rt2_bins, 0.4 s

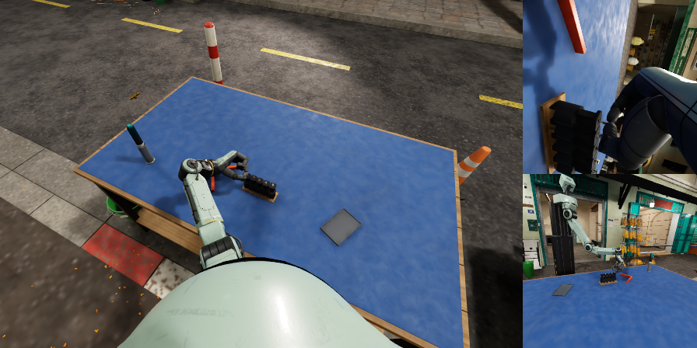R 694 -9 103, -18 -82 -55, 98 -21 0, 0, tips 22 45 129, 25 67 131, 8 52 87, -13 49 77. Base. Camera 104 -7 862, 61 -6 -79, -10 -100 0

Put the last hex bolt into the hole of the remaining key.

0 129 128 126 128 128 128 255 128 128 128 128 128 128 128 128 128 128 128 128 128 128 128
